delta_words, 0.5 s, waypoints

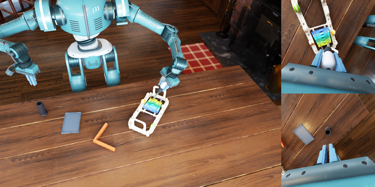R -555 831 863, 0 100 0, -95 0 32, 8. L 147 895 915, -31 94 16, -50 -30 81, 34. Base. Camera 1074, 2 72 69, 100 -2 0

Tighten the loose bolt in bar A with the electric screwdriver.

R right 0 open 1 L left 7 up 14 away 3 tipnear 8 tipright 16 close 34 B500500500
